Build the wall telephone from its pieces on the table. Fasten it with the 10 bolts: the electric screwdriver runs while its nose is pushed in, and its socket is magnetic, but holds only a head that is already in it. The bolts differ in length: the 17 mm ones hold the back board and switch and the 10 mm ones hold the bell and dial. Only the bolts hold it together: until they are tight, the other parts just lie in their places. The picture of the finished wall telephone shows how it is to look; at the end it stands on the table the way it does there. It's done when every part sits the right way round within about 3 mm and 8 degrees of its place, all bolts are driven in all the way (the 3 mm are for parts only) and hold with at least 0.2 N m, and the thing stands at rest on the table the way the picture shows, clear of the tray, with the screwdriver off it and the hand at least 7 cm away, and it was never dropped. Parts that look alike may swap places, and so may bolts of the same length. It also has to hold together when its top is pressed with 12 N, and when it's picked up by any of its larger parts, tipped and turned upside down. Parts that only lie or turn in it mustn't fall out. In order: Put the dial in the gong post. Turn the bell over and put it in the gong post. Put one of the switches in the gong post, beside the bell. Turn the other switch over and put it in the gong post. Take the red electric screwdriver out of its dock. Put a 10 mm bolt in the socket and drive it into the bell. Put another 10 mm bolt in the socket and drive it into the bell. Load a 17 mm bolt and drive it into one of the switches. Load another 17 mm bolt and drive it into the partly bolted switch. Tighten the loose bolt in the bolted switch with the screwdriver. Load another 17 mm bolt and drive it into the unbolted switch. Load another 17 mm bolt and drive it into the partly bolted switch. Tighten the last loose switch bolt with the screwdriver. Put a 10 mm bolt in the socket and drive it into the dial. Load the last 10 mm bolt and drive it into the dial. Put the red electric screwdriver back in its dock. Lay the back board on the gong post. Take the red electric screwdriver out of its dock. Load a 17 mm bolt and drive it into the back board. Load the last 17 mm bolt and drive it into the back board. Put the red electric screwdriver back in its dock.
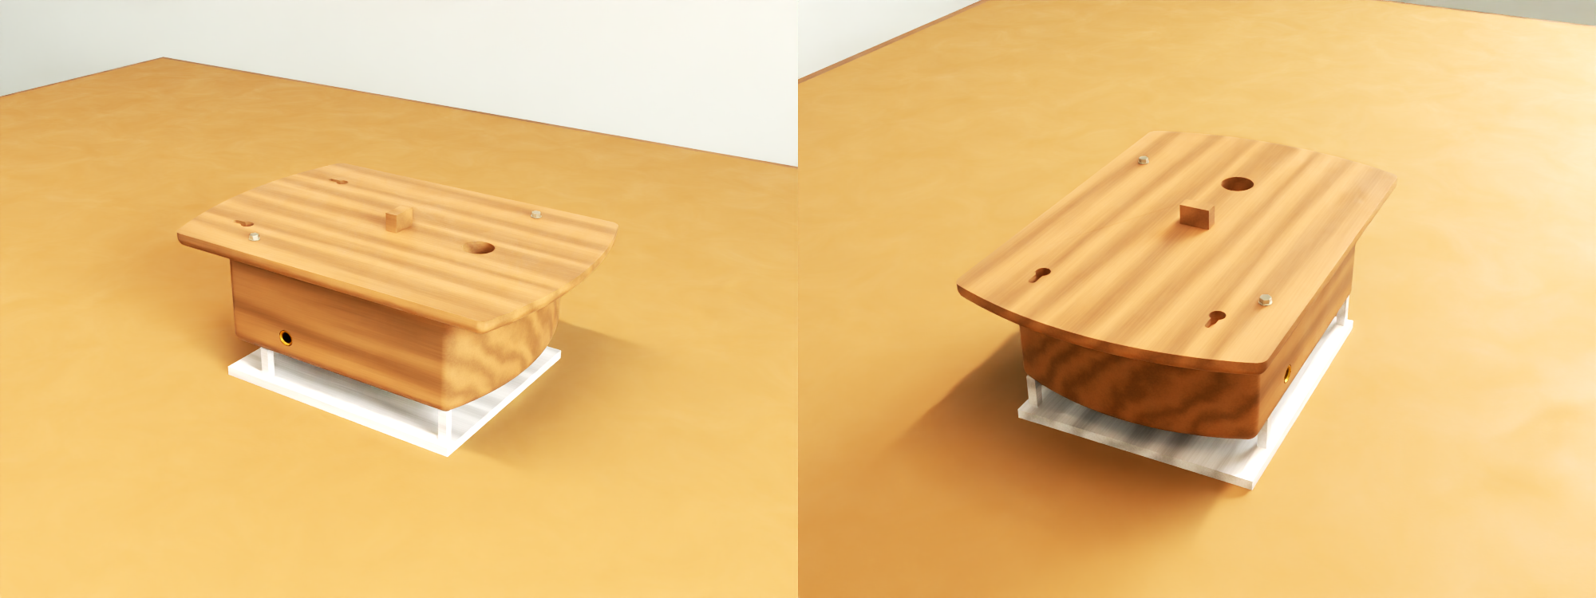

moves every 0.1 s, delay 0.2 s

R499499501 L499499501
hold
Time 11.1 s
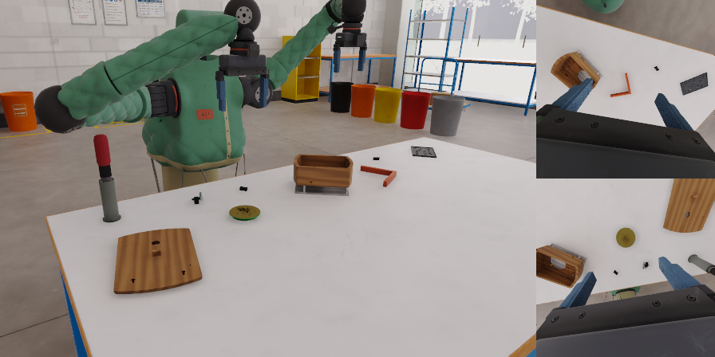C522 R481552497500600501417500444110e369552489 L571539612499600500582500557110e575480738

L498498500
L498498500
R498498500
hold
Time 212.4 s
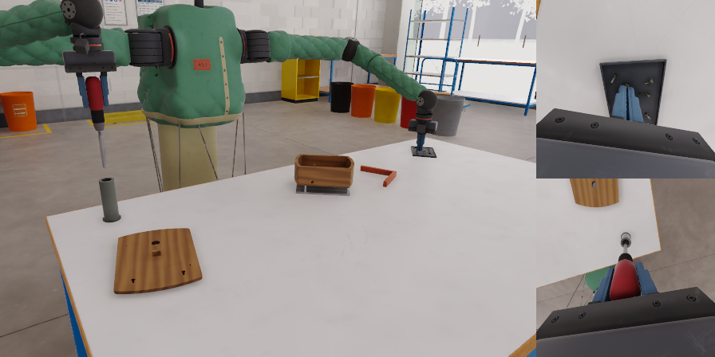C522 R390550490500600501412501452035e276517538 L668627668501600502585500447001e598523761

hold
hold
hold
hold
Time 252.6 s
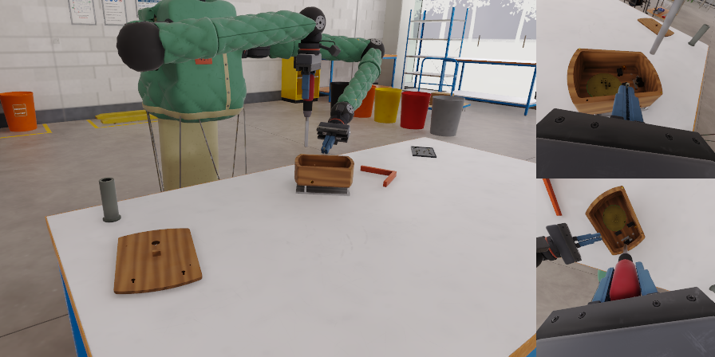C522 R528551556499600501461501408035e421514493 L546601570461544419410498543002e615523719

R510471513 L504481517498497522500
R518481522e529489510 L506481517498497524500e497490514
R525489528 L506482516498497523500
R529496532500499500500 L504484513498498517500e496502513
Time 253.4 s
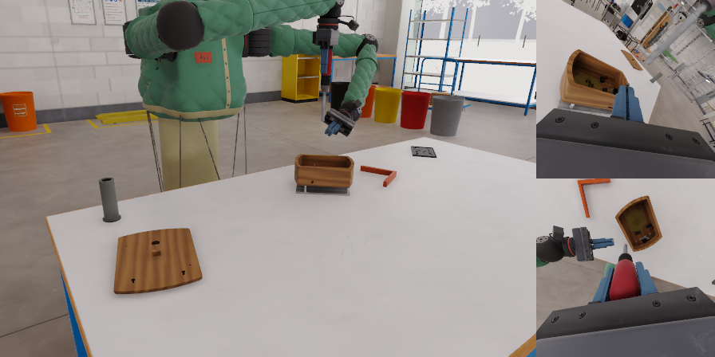C522 R545536574499600501462500407035e442502502 L551587582450516415419455538002e610518734

R507507509 L497498499500500500500
R502505504
R499503502
hold
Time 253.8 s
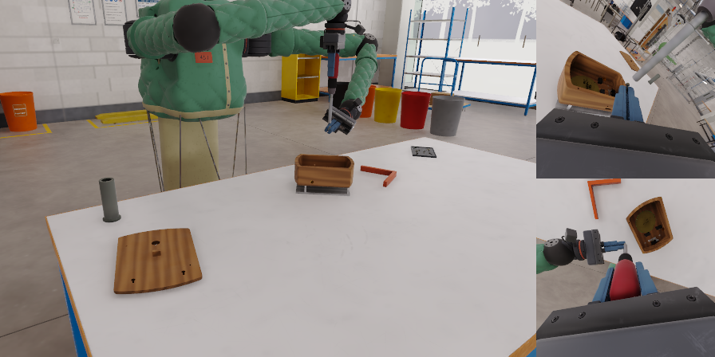C522 R551539581499600501462501407035e451503507 L550585582450516415420454538002e610518735

hold
hold
hold
hold
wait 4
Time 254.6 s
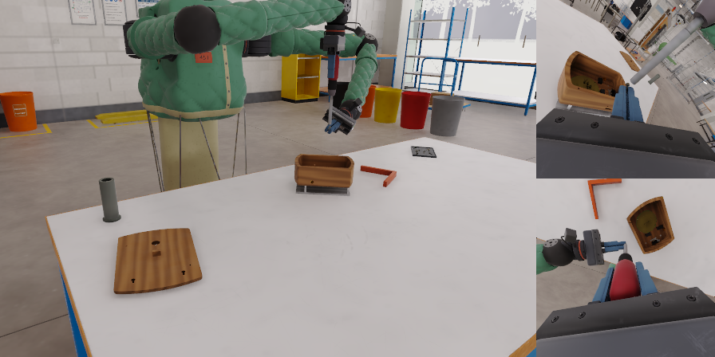C522 R551540581499600501462501407035e451504507 L550585582450516415420454538002e610518735

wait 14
L499498501
L499497501500499500500
L498496501499499501500
L498495500
L498494500
L498495500
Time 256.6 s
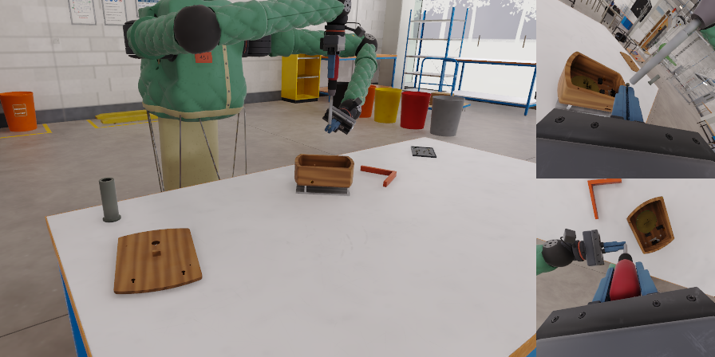C522 R551540581499600501462501407035e451504507 L550585582451515414420454538002e610518736

L497496501
L496496501
L497497501499500499500
L497498501497500495500
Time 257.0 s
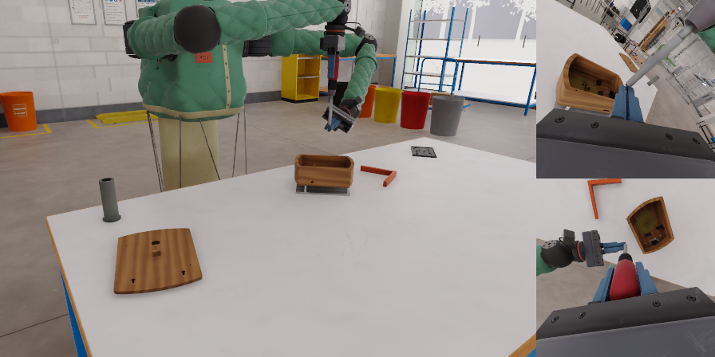C522 R551540581499600501462501407035e451504507 L550583582451515414420454538002e610518737

L498498500494500491500
L500498499492500486500
L501498499491500483500
L500498499491500482500
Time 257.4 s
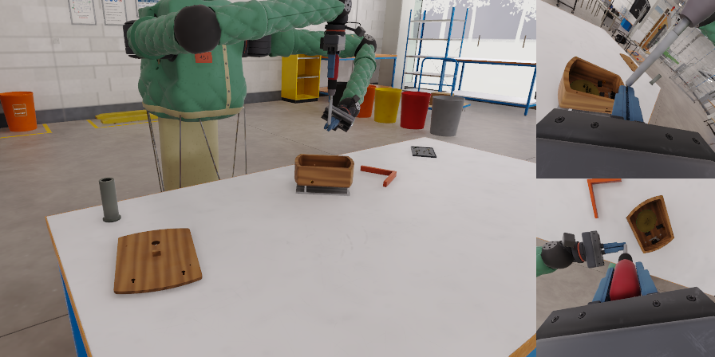C522 R550540581498600501462501407035e451504507 L550583582452515414417461540002e609519738

R499499501500504499500 L500498499491500483500
R499499501499515499500 L501498499493500487500
R499499501499527499500 L500498499495500491500
R499499501500535499500 L499497500497500495500
